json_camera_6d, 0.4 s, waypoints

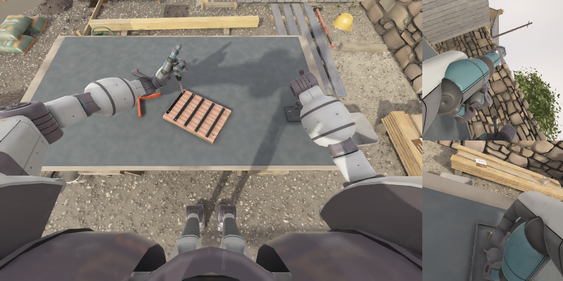R 502 -169 829, 3 21 98, 97 24 -8, 0, tips 24 44 133, 27 73 135, 9 54 92. L -101 -318 669, 85 27 -45, -42 87 -27, 0, tips 85 -117 98, 31 -46 83, 7 -42 72. Base. Head 0 68. Camera 725, 0 -38 -93
{"right": {"position": [0.502, -0.169, 0.829], "rotation": [0.251, -0.947, 0.199, 0.968, 0.240, -0.077], "gripper": 0.000, "thumb": [0.024, 0.044, 0.133], "index": [0.027, 0.073, 0.135], "middle": [0.009, 0.054, 0.092]}, "left": {"position": [-0.101, -0.318, 0.669], "rotation": [-0.315, -0.417, -0.853, -0.420, 0.867, -0.268], "gripper": 0.000, "thumb": [0.085, -0.117, 0.098], "index": [0.031, -0.046, 0.083], "middle": [0.007, -0.042, 0.072]}, "base": [0.000, 0.000, 0.000], "head": [0.002, 1.185]}

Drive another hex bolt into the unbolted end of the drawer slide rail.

{"right": {"position": [0.502, -0.169, 0.829], "rotation": [0.251, -0.948, 0.199, 0.968, 0.240, -0.077], "gripper": 0.000, "thumb": [0.024, 0.044, 0.133], "index": [0.027, 0.073, 0.135], "middle": [0.009, 0.054, 0.092]}, "left": {"position": [-0.101, -0.316, 0.672], "rotation": [-0.310, -0.414, -0.856, -0.421, 0.867, -0.267], "gripper": 0.000, "thumb": [0.083, -0.118, 0.098], "index": [0.031, -0.048, 0.079], "middle": [0.007, -0.046, 0.070]}, "base": [0.000, 0.000, 0.000], "head": [0.002, 1.185]}
